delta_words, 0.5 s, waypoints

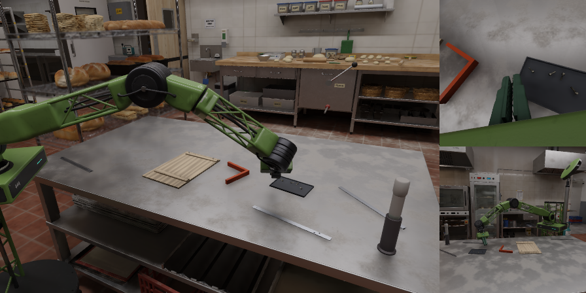R 200 548 1047, 7 67 74, 100 0 -9, 5. Base. Camera 601, -1 38 93, 100 3 0

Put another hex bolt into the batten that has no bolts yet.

R left 177 up 7 away 49 tipnear 22 tipleft 2 close 5
